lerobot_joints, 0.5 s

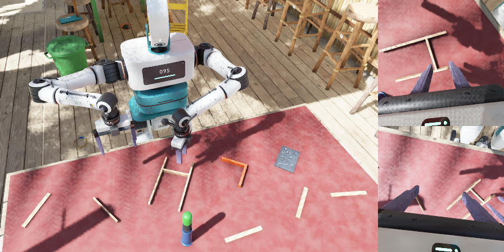R joints 116 66 -102 122 105 -94 55, 370 -280 217, 0 0 -100, 0 100 0, 128. L joints 101 9 -108 92 101 -75 129, 424 -10 107, -1 1 -100, -76 65 1, 49. Torso joints 326. Base. Camera 1222 -277 1186, -65 24 -72, 34 94 1
{"right_j1.pos": 115.7, "right_j2.pos": 65.6, "right_j3.pos": -102.5, "right_j4.pos": 121.6, "right_j5.pos": 104.6, "right_j6.pos": -93.9, "right_j7.pos": 55.1, "right_grip.pos": 100, "left_j1.pos": 101.2, "left_j2.pos": 8.7, "left_j3.pos": -107.7, "left_j4.pos": 91.5, "left_j5.pos": 101.4, "left_j6.pos": -74.6, "left_j7.pos": 129.3, "left_grip.pos": 38, "t1.pos": 326.4, "forward.pos": 0.0, "left.pos": 0.0, "turn_left.pos": 0.0}

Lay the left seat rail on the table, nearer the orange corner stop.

{"right_j1.pos": 115.8, "right_j2.pos": 65.6, "right_j3.pos": -102.4, "right_j4.pos": 121.6, "right_j5.pos": 104.7, "right_j6.pos": -93.9, "right_j7.pos": 55.1, "right_grip.pos": 100, "left_j1.pos": 98.5, "left_j2.pos": 1.6, "left_j3.pos": -107.5, "left_j4.pos": 83.3, "left_j5.pos": 101.0, "left_j6.pos": -74.2, "left_j7.pos": 135.4, "left_grip.pos": 36, "t1.pos": 326.4, "forward.pos": -0.1, "left.pos": 0.0, "turn_left.pos": 0.0}
